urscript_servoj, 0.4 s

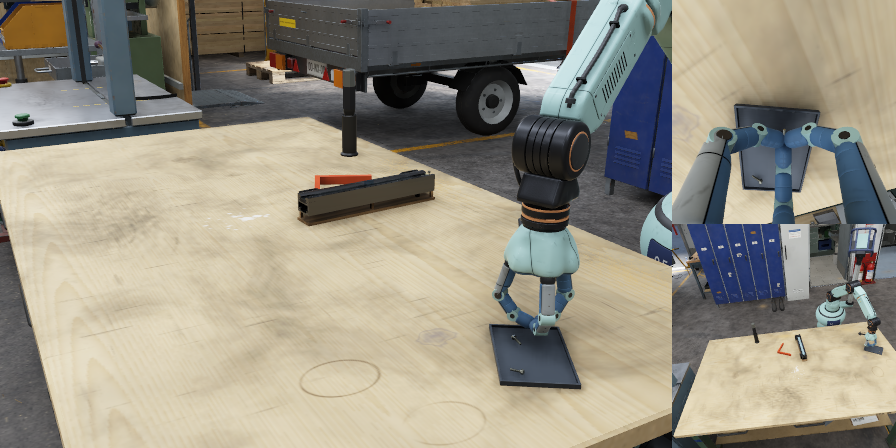R joints -17 38 80 -4 51 -103, 536 169 18, 0 1 -100, -53 85 0, 1, tips 0 -8 132, 8 5 132, -8 4 132. Torso joints 155. Base. Camera 1168 827 489, -42 -84 -34, -89 45 -1
servoj([-0.2931, 0.6658, 1.4010, -0.0690, 0.8901, -1.7998])
rq_move(253)
set_thumb([0.000, -0.008, 0.132])
set_index([0.008, 0.005, 0.132])
set_middle([-0.008, 0.004, 0.132])
set_torso([0.155])
set_base([0.000, 0.000, 0.0000])

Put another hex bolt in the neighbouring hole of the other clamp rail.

servoj([-0.3061, 0.6152, 1.4985, -0.0764, 0.8417, -1.6944])
rq_move(255)
set_thumb([0.000, -0.007, 0.132])
set_index([0.006, 0.004, 0.131])
set_middle([-0.006, 0.004, 0.131])
